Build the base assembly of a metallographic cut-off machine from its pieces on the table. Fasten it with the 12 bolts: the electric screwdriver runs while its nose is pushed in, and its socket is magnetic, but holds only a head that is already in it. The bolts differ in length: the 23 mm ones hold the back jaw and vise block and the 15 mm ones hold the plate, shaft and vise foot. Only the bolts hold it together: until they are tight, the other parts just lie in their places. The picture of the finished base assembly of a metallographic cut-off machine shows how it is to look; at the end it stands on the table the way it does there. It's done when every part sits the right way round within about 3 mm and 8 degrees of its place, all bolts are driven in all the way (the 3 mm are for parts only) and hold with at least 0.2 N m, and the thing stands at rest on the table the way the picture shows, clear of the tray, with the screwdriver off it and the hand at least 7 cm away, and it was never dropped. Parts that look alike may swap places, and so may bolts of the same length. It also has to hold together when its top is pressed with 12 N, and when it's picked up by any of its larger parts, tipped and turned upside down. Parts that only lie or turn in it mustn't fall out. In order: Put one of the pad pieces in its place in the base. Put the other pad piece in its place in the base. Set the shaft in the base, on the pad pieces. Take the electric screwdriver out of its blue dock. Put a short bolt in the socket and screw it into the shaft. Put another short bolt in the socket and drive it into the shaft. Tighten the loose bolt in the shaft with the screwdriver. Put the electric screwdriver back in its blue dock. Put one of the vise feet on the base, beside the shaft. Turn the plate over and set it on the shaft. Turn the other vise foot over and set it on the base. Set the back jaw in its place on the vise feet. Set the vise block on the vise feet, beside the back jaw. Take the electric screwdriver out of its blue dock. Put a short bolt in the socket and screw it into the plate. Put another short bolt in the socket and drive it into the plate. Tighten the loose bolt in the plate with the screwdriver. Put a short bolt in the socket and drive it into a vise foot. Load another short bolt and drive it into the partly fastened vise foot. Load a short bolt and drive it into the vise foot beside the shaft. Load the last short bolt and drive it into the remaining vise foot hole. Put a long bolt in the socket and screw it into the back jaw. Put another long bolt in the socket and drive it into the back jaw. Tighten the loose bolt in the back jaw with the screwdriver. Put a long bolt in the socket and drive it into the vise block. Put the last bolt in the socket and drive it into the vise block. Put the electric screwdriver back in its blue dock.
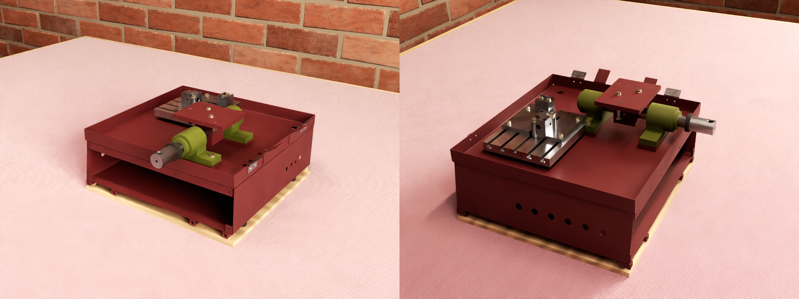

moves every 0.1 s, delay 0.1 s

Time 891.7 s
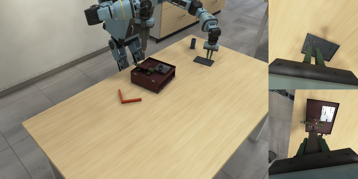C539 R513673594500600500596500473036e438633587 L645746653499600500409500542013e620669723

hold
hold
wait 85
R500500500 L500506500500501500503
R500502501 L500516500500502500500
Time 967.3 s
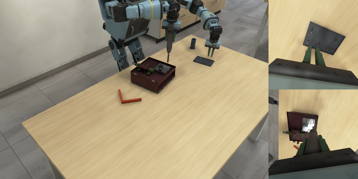C539 R555677593500600500596500473036e478629588 L650746662499600500409499542016e624670732

R500510501 L501521500
R500512501 L501515499
R500512501 L501510499
R499510501 L500507500
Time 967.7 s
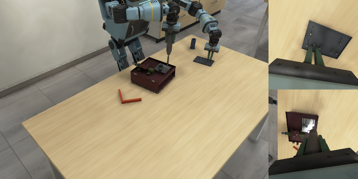C539 R555681594500600500596500473036e478631587 L651754662499600500410499545010e622674729

R500508501 L500505500
R500507500 L500503500500500499503
R500505500 L500501500500500500503
R499503500 L500501500500500500487
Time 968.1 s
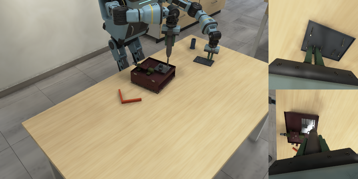C539 R555686594500600500596500473036e478634587 L651757662500600500410500545013e621675728

hold
R500500500
R500500500
R500500500
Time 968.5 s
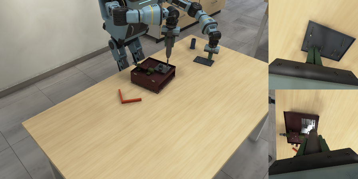C539 R554687594500600500596500473036e477634587 L651757662500600500410500545002e621675728

hold
hold
R500499501
R499499501
R499498500
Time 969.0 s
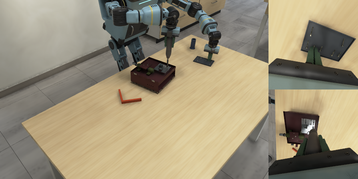C539 R554688594500600500596500473036e477635587 L651757662500600500411500545002e621675728

R499498499
R499498498
hold
R501499500
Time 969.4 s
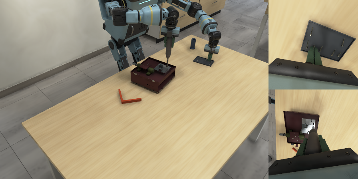C539 R554688593500600500596500473036e477635586 L651757662500600500411500545002e621675728

R502499500
R502500501
R500500501
hold
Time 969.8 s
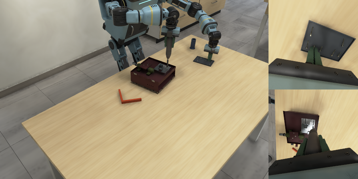C539 R554688593500600500596500473036e477635587 L651757662500600500411500545002e621675728

hold
hold
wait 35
R500500501
hold
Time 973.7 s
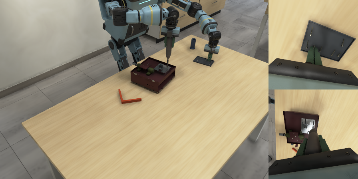C539 R554688593501600499596499473036e477635587 L651757662500600500411500545002e621675728

R499500502
R499500502
hold
R500500501
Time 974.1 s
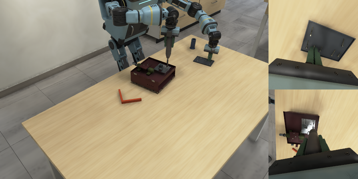C539 R554688594501600500596499473036e477635586 L651757662500600500411500545002e621675728

hold
R499500501
R499500501
R500500501
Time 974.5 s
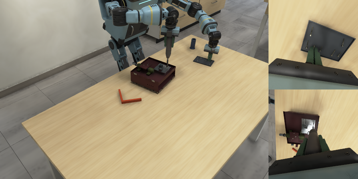C539 R554688594501600499596499473036e477635586 L651757662500600500411500545002e621675728

R501500500
R501500499
hold
R500501499
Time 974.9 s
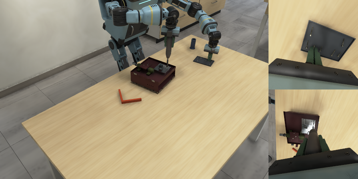C539 R554688594500600500596500473036e477635587 L651757662500600500411500545002e621675728

hold
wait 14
R501500499
hold
hold
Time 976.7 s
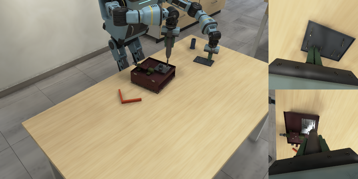C539 R554688594500600500596500473036e477635587 L651757662500600500411500545002e621675728

R501499500
hold
hold
R501499499
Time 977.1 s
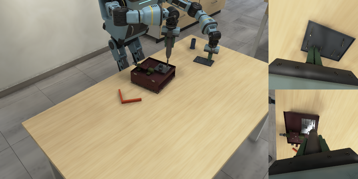C539 R554688594500600500596500473036e478635587 L651757662500600500411500545002e621675728

hold
hold
R501499500
hold
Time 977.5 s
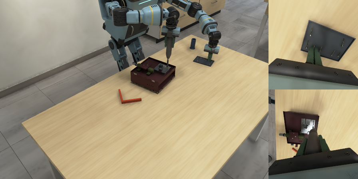C539 R555688593500600500596500473036e478635587 L651757662500600500410500545002e621675728

hold
R499499500
hold
R499500500
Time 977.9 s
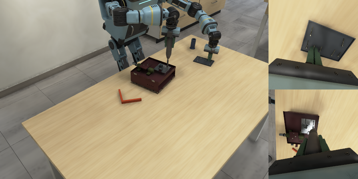C539 R554688593500600500596500473036e478635587 L651757662500600500410500545002e621675728

R499500500
R499500500
hold
hold
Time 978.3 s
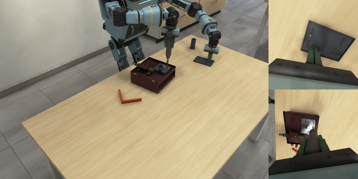C539 R554688594501600500596499473036e477635586 L651757662500600500410500545002e621675728

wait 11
R500500500
R500502500
R500503500
R500503501
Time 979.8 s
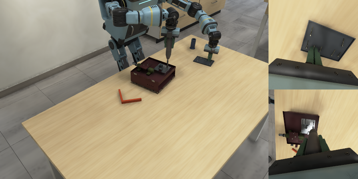C539 R554689594501600500596499473036e477636586 L651757662500600500410500545002e621675728

R501502501
R501502500
R500502500
hold
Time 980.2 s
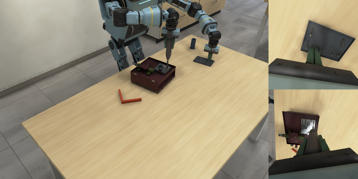C539 R554690594500600500596500473036e478636586 L651757662500600500411500545002e621675728

R500502500
R500503500
hold
hold
hold
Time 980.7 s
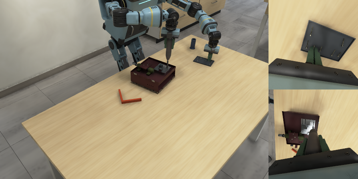C539 R554690594500600500596499473036e477636586 L651757662500600500411500545002e621675728

R500502499
hold
R500503499
hold
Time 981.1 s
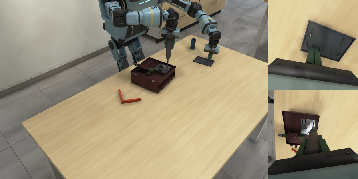C539 R554690594500600500596500473036e477636586 L651757662500600500411500545002e621675728

hold
hold
hold
hold
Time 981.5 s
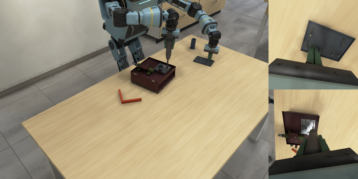C539 R554691594500600500596500473036e477636586 L651757662500600500411500545002e621675728

R499502499
hold
R499502500
R500503500
